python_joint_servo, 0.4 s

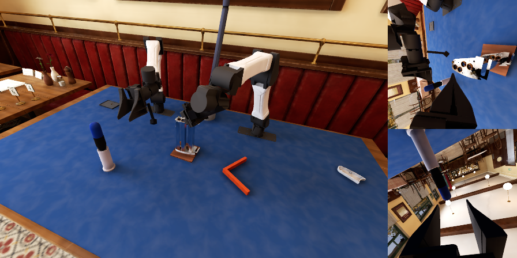R joints 25 -17 145 -34 122 13, 449 -209 192, 99 -13 -7, 14 97 18, 60. L joints 25 23 71 66 40 20, 357 9 214, -13 -79 -60, 18 58 -80, 0. Camera 900 226 560, -77 -26 -58, -35 94 4
right.servo_j([0.440, -0.297, 2.535, -0.588, 2.137, 0.219])
right.gripper.move(0.060)
left.servo_j([0.430, 0.405, 1.242, 1.154, 0.690, 0.345])
left.gripper.move(0.000)

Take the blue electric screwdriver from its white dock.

right.servo_j([0.131, -0.131, 2.468, -0.610, 1.637, 0.039])
left.servo_j([0.439, 0.401, 1.294, 1.101, 0.680, 0.434])
